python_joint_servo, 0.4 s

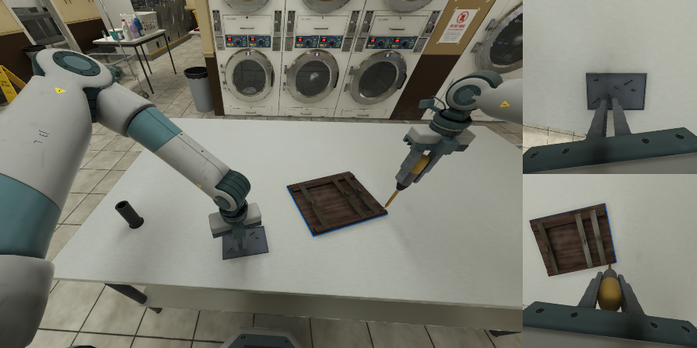R joints 109 63 -107 103 -81 88 39, 572 -422 199, 0 0 -100, 0 -100 0, 35. L joints 105 20 -127 131 -101 57 132, 409 86 36, 0 0 -100, 36 -93 0, 13. Torso joints 645. Base. Camera 138 2 614, 72 4 -70, 5 -100 0
right.servo_j([1.909, 1.093, -1.870, 1.795, -1.422, 1.540, 0.677])
right.gripper.move(0.035)
left.servo_j([1.826, 0.341, -2.218, 2.294, -1.766, 0.998, 2.296])
left.gripper.move(0.013)
torso.move(0.645)
base.move(0.000, 0.000, 0.000)

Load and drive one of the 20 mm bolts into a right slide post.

right.servo_j([1.897, 1.088, -1.871, 1.788, -1.429, 1.529, 0.674])
right.gripper.move(0.025)
